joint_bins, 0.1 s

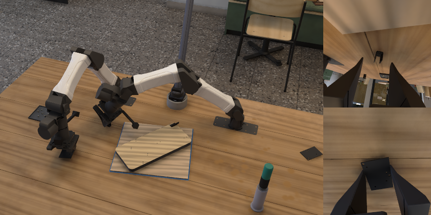R joints -5 33 83 58 88 -16, 454 -337 24, 11 3 -99, -21 98 1, 51. L joints 65 53 53 43 66 -33, 257 -242 28, -18 -60 -78, 96 -27 -1, 55. Camera 1355 363 1150, -73 -24 -64, -32 95 1

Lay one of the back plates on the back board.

128 113 140 118 124 131 139 127 124 128 132 125 127 213
